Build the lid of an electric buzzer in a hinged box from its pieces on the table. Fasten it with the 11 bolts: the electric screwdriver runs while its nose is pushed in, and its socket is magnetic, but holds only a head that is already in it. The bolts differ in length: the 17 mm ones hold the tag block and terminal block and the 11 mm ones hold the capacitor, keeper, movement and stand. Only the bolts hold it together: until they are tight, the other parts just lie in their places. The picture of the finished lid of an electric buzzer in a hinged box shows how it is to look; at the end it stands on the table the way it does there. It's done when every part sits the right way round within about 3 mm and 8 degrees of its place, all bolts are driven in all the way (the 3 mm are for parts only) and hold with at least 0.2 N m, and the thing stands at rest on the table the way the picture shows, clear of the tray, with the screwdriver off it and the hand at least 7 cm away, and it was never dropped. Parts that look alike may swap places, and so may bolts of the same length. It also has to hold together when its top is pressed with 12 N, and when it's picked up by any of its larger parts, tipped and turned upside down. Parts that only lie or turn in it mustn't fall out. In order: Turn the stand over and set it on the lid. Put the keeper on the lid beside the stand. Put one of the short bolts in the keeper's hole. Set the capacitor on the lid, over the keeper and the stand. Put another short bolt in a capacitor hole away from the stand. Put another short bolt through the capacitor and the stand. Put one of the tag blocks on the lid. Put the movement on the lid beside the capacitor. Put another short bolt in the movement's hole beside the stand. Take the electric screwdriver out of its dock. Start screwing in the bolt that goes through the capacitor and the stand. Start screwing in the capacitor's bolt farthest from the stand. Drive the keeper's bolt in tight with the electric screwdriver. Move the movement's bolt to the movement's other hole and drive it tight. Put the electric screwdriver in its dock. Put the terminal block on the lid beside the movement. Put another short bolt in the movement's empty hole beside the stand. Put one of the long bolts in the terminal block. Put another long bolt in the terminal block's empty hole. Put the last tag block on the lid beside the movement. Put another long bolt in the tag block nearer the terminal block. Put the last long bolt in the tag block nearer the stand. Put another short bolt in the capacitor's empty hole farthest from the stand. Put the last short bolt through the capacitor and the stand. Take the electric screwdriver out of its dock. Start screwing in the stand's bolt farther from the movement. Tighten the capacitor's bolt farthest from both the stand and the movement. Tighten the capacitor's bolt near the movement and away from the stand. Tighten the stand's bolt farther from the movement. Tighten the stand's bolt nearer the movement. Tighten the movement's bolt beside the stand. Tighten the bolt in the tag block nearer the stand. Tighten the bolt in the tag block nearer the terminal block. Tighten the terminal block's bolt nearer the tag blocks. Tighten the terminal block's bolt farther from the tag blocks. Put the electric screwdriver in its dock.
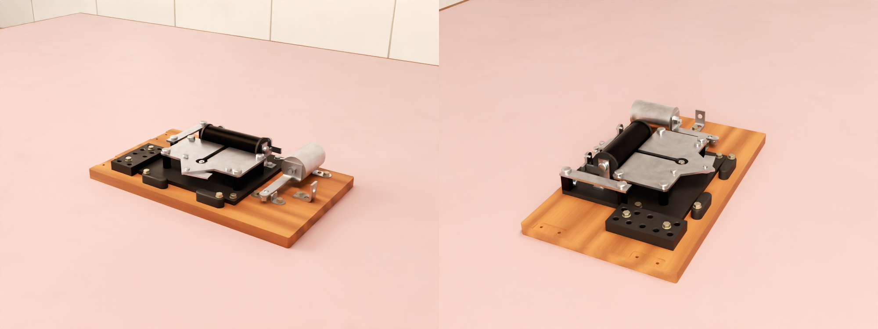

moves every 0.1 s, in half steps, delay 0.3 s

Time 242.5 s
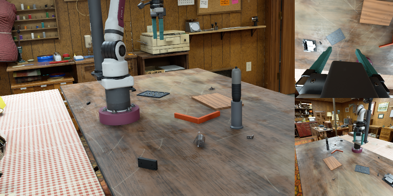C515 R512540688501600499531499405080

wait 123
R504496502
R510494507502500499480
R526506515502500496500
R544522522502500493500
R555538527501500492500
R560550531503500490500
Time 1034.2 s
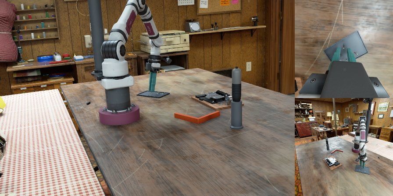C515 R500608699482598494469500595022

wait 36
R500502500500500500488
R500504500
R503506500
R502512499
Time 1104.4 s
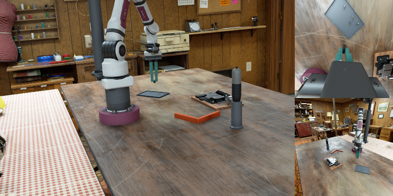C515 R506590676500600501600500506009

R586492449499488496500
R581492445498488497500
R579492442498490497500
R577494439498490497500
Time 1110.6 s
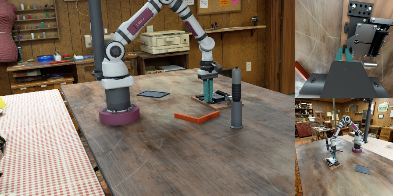C515 R562609634501600501594499533009

hold
hold
hold
hold
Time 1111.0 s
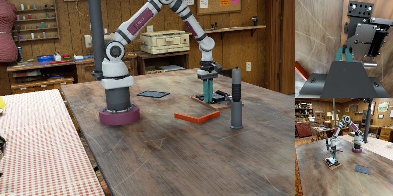C515 R562609634501600501594499533009

hold
R499504498
R498504497
hold
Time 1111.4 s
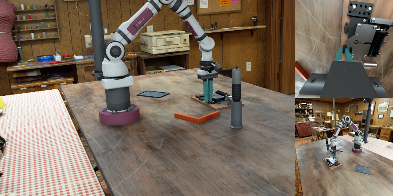C515 R562609634501600501594499533009

R500502500
hold
hold
hold
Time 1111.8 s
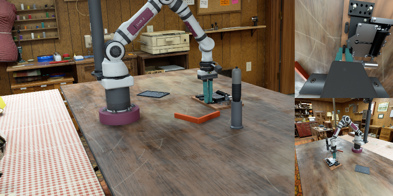C515 R562610634501600501594499533009

R498502501
hold
R497502500
hold
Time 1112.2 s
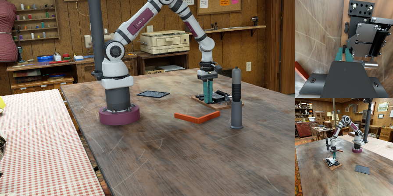C515 R562610634501600501594499533009

hold
R497500500
R499500498
hold
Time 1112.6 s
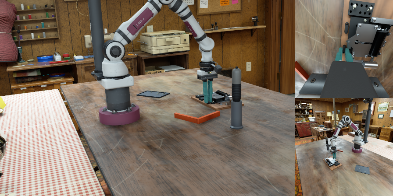C515 R562610634501600501594498533009

R498502501
hold
hold
hold
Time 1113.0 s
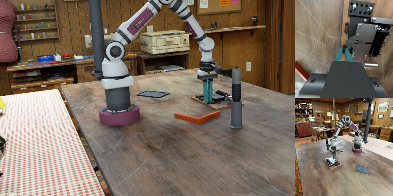C515 R562610634501600501594499533009

hold
hold
hold
R497502500500500500506
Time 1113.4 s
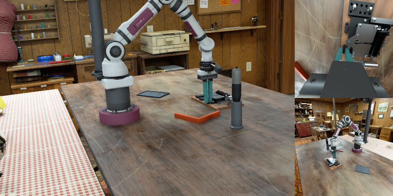C515 R562610634501600501594499533009

hold
hold
hold
hold
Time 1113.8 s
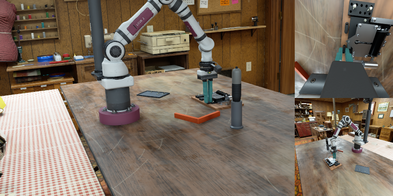C515 R562610634502600501594498533009

hold
hold
hold
hold
hold
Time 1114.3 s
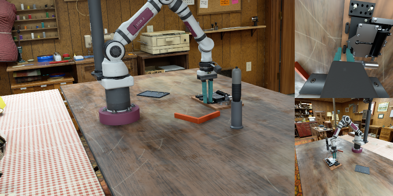C515 R562610634501600501594499533015

hold
hold
hold
hold
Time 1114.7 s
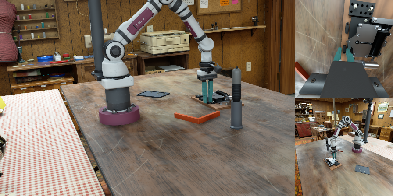C515 R562610634501600501594499533015

hold
hold
hold
hold
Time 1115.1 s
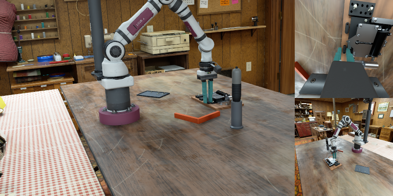C515 R562610634501600501594499533015

hold
hold
hold
hold
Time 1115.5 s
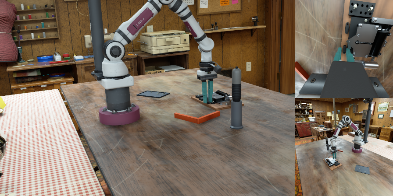C515 R562610634501600501594499533015

hold
hold
hold
hold
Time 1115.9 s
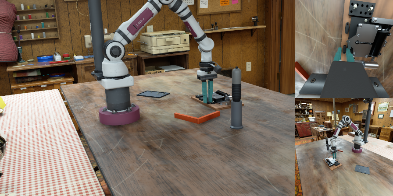C515 R562610634501600501594499533015

hold
hold
hold
hold
hold
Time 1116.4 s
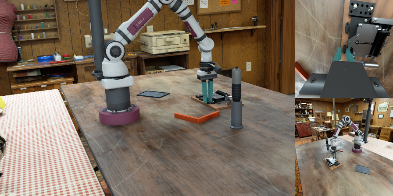C515 R562610634501600501594499533015

hold
hold
hold
hold
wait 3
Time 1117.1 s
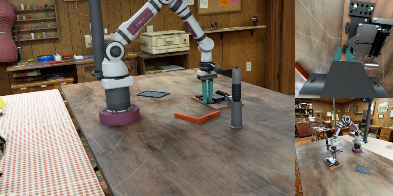C515 R562610634501600501594499533015

hold
hold
hold
hold
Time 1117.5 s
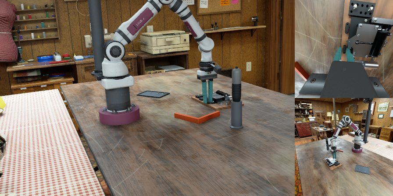C515 R562610634501600501594499533015

hold
hold
hold
hold
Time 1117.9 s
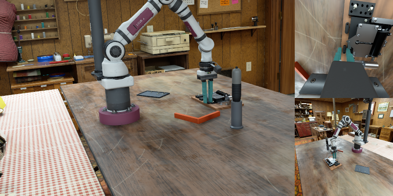C515 R562610634501600501594499533015

hold
hold
hold
hold
